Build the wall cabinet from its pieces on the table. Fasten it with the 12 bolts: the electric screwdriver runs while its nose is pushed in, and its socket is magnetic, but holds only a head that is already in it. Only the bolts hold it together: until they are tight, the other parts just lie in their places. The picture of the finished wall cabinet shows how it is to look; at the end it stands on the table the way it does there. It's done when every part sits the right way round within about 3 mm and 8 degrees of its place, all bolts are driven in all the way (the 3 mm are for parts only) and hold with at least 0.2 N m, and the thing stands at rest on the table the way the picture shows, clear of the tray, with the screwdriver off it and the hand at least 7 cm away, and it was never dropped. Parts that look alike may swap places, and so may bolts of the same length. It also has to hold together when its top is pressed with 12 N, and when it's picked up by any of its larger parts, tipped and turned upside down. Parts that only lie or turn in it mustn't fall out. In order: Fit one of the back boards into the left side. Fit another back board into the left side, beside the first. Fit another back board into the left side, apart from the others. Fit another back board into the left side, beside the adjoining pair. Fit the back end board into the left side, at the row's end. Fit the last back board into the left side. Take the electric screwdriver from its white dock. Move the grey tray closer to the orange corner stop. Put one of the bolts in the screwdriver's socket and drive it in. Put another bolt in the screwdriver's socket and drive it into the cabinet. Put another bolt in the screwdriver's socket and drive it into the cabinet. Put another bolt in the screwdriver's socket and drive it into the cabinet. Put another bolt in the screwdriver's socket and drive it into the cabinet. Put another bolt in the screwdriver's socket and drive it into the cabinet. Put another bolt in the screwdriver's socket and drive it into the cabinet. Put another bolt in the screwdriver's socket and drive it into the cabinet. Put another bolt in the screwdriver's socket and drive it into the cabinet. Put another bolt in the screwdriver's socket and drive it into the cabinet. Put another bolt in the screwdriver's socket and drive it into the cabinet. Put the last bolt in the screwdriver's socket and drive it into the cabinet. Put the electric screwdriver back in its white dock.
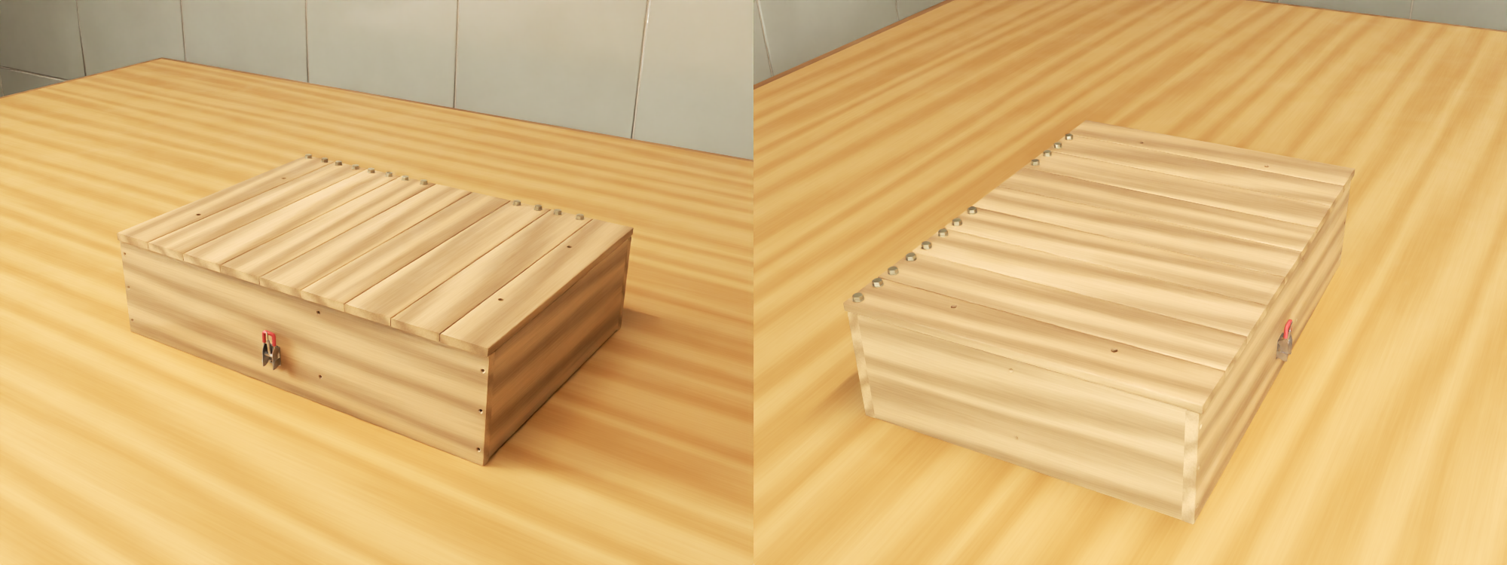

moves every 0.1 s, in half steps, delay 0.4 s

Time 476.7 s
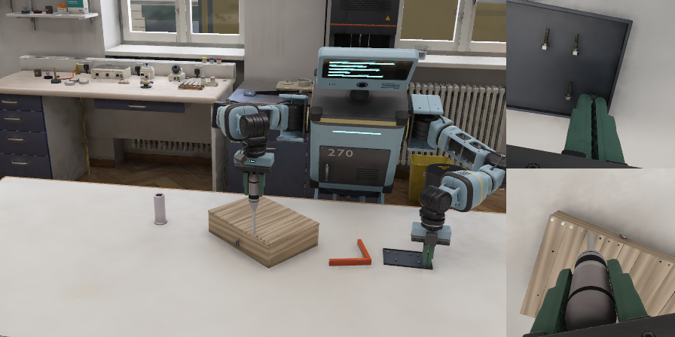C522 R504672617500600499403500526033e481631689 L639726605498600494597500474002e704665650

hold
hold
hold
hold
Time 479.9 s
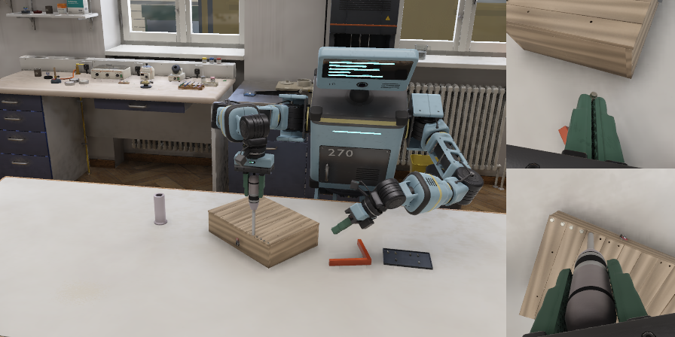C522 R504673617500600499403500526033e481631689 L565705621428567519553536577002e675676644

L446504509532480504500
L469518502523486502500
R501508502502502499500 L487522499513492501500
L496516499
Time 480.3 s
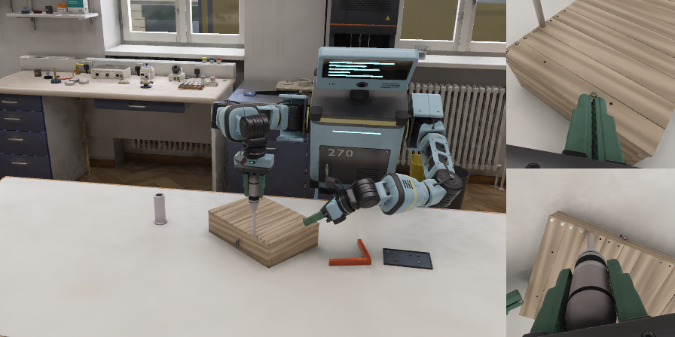C522 R504673617500600499403501526033e481631689 L543700626420555523535513593002e659678644

L499512496
L499512498
L499512498
L500512500
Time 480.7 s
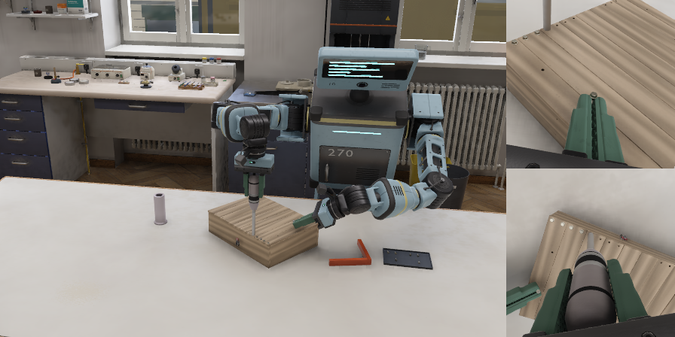C522 R504673617500600499403500526033e481631689 L537703627417551523526499596002e652681646

L499514498
hold
hold
hold
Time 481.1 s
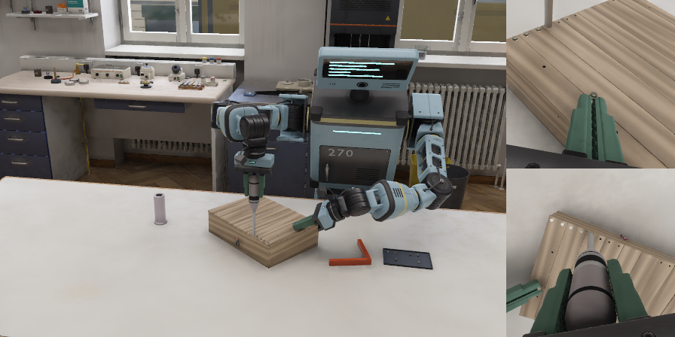C522 R504673617500600499403500526033e481631689 L537704626417551523526500596002e652682647

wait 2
R500506500
R500494500
R498482501
R498480501
R500474500
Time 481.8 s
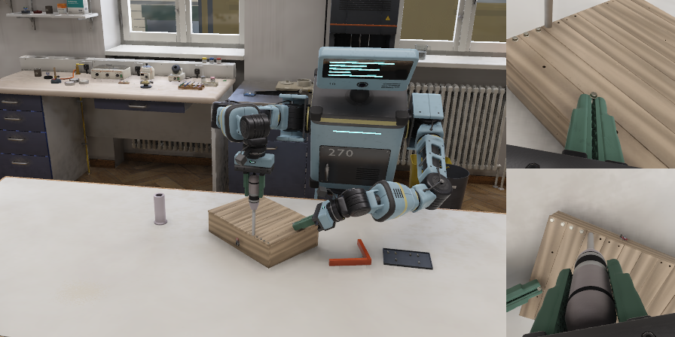C522 R504673617500600499403500526033e481631690 L537705626417550523527500596002e652683647

R503472497 L499510498
R510466497 L498508499499500498500
R531464500 L499500498501500502500
R555468503 L503492497502500506500
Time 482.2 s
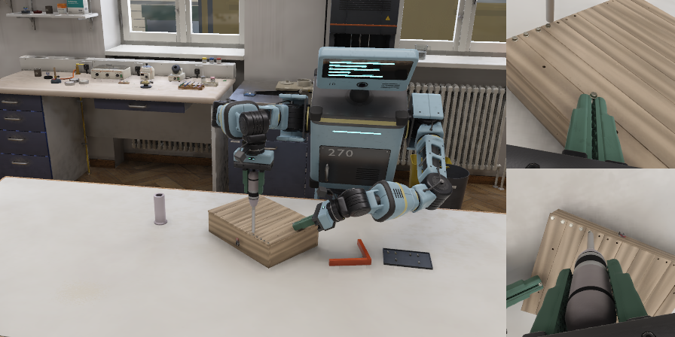C522 R504670617501600500403501526033e481630689 L537705626417550523527499596002e652683647

R578470505 L519482493504500515500
R593472505 L537474490506500523500
R599474504e539474477 L558474484507500527500
R599476506 L573474480506500529500
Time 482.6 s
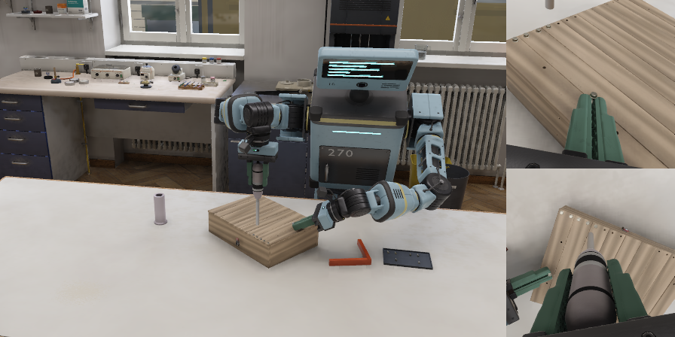C522 R509663617501600500403501526033e484627688 L537704626416549524527499596002e652683647

R599474506 L579474478508500529500
R599474506 L573476478507500525500
R599474506 L553480483505500519500
R593476505 L532488489503500512500
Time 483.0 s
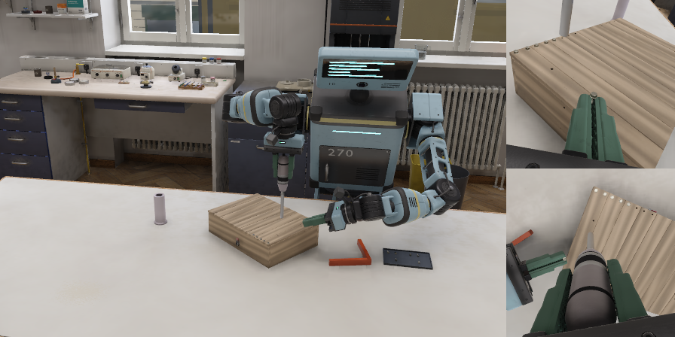C522 R529658618500600500403500526033e491623683 L546699623409533525526499596002e660688649

R578478505 L513496496
R561486504 L504500499501500502500
R534496501
R512504499
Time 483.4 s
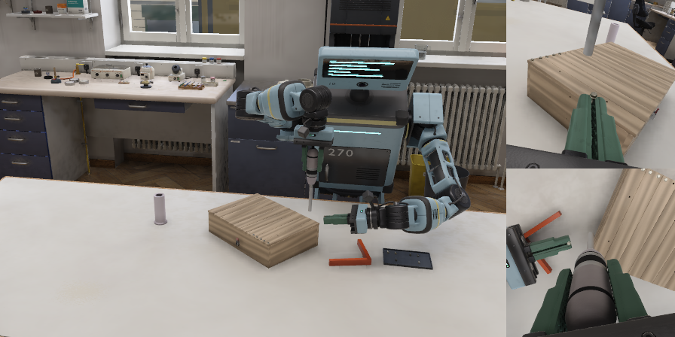C522 R550652619500600500403500526033e502618677 L560694619405517526526499597002e671695653

R502506499
R500504500
hold
hold
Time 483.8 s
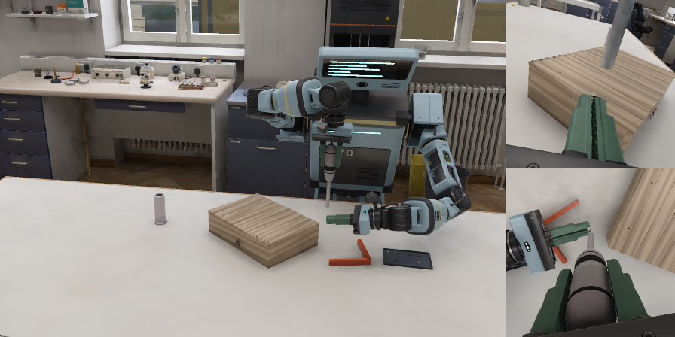C522 R561650620500600500403500526033e511616674 L561694619405515526526500597002e672696654

hold
hold
hold
hold
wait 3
